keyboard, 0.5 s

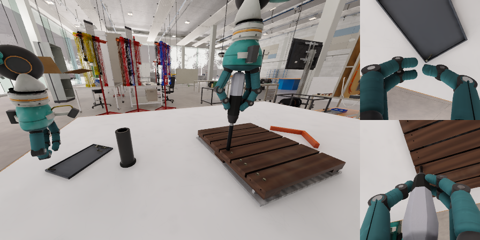R 147 72 324, -1 100 3, 100 1 7, 19, tips 0 -18 144, 12 17 146, -12 19 146. L -374 208 292, -12 99 3, 55 9 -83, 7, tips 0 12 129, 12 -11 131, -12 -11 130. Base. Head -4 20. Camera 256, 0 34 94, 100 0 0

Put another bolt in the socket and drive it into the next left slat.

R> r14 s1 x15 thumb 0 3 -2 index 0 -2 -2 middle 0 -2 -1 L> x1
